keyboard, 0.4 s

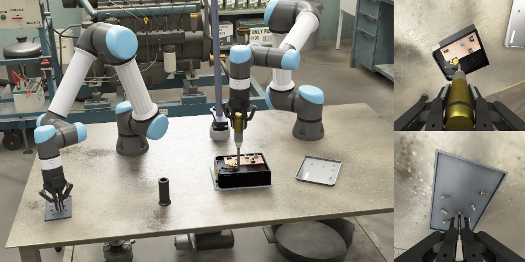R -535 1016 1545, 9 98 -18, 88 1 48, 2. L 141 785 1730, -1 100 0, 94 1 -35, 37. Camera 1045, -1 43 90, 100 3 0

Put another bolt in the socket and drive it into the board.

R> x2 L> f2 x9
